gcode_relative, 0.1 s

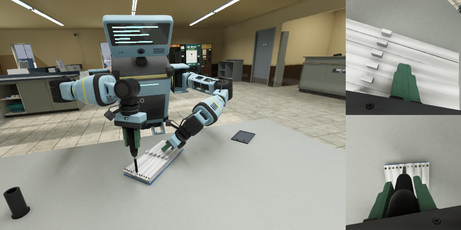R 580 -100 171, 5 -4 -100, -58 -81 1, 34. L 439 45 44, -45 -57 -69, -77 63 -1, 0. Base. Camera 1173 -84 474, -92 23 -32, 25 97 -4

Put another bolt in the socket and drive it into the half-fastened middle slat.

T1 G91 G1 X0.0 Y0.0 Z0.0 A0.0 B0.0 C0.0 S0.2
T2 G91 G1 X0.0 Y0.0 Z0.0 A0.0 B0.0 C0.0 S0.2
